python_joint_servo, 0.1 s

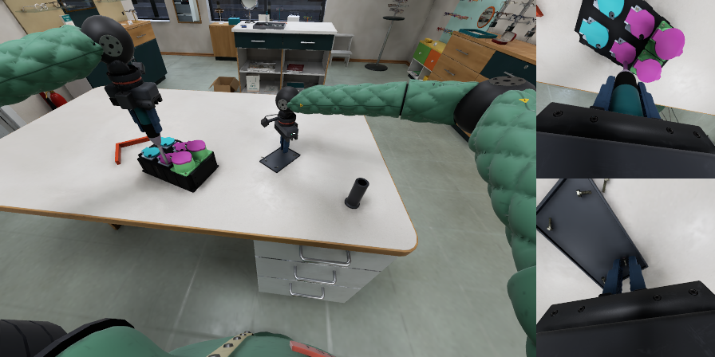R joints 93 22 -103 90 -87 77 -55, 817 23 16, -1 0 -100, 85 52 0, 12. L joints 97 75 -83 124 98 -100 49, 602 410 218, 0 1 -100, 0 -100 -1, 36. Torso joints 525. Base. Camera 142 14 525, 69 8 -72, 12 -99 0
right.servo_j([1.628, 0.392, -1.806, 1.571, -1.516, 1.349, -0.954])
right.gripper.move(0.012)
left.servo_j([1.687, 1.305, -1.449, 2.156, 1.712, -1.749, 0.860])
left.gripper.move(0.036)
torso.move(0.525)
base.move(0.000, 0.000, 0.000)

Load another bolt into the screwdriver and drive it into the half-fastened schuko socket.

right.servo_j([1.627, 0.394, -1.806, 1.568, -1.516, 1.349, -0.958])
right.gripper.move(0.011)
left.servo_j([1.685, 1.307, -1.450, 2.156, 1.713, -1.745, 0.859])
left.gripper.move(0.030)
